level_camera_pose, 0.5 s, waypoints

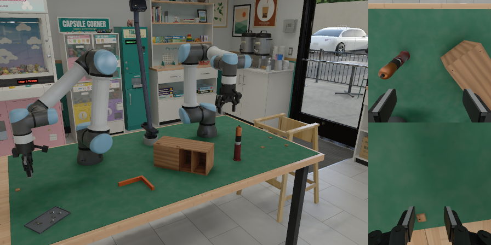R -729 654 1224, 1 100 0, 35 0 -93, 40. L 231 432 1485, -1 100 -1, -86 -1 -51, 85. Camera 758, 0 32 95, 100 0 0
R318663556501600500535500407040 L558608621499600499414499449085

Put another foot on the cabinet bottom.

R300666555500600500527500404040 L558608621500600499414499449085
